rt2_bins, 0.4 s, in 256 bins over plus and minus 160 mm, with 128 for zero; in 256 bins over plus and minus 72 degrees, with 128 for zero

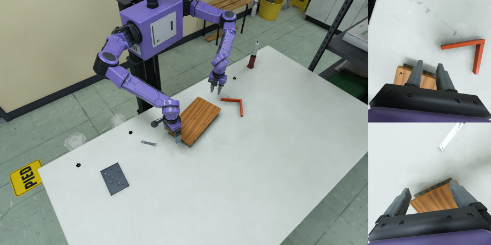R 543 -371 98, 0 0 -100, -98 22 0, 94. L 518 29 102, 0 0 -100, 96 29 0, 34. Base. Camera 1044 -838 1088, -41 45 -79, 74 67 0

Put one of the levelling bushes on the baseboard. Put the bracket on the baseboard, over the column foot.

0 112 114 129 128 128 68 0 120 194 129 128 128 164 185 128 128 128
